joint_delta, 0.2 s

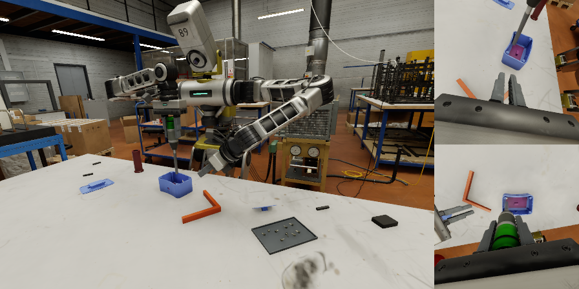R joints 96 9 -81 96 -83 99 -93, 376 32 247, 0 0 -100, 1 -100 0, 35. L joints 94 64 -118 108 -39 44 -80, 389 155 125, -4 -77 -64, -100 2 5, 9. Torso joints 381. Base. Camera 934 491 406, -86 -44 -28, -44 90 -5

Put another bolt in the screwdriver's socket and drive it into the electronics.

R501500501500500501500490 L622569447557364507702501
